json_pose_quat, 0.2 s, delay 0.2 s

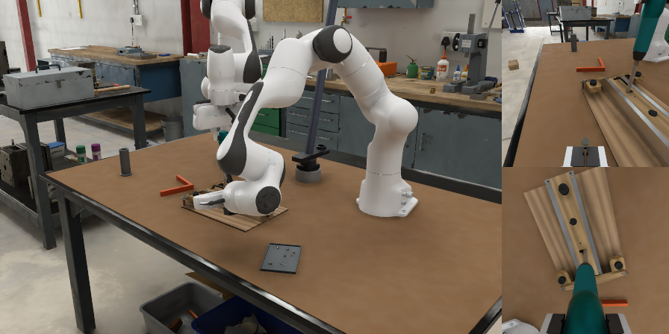R 409 -36 256, 0 1 -100, 97 -23 0, 35. L 571 120 137, -25 -93 -29, -97 26 0, 2. Camera 1456 1134 686, -67 -67 -33, -70 71 -1
{"right": {"position": [0.409, -0.036, 0.256], "rotation": [0.002, -0.785, -0.619, -0.002], "gripper": 0.035}, "left": {"position": [0.571, 0.120, 0.137], "rotation": [0.474, 0.488, -0.636, 0.364], "gripper": 0.002}}

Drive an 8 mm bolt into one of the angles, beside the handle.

{"right": {"position": [0.409, -0.035, 0.262], "rotation": [-0.001, -0.777, -0.629, 0.001], "gripper": 0.000}, "left": {"gripper": 0.000}}
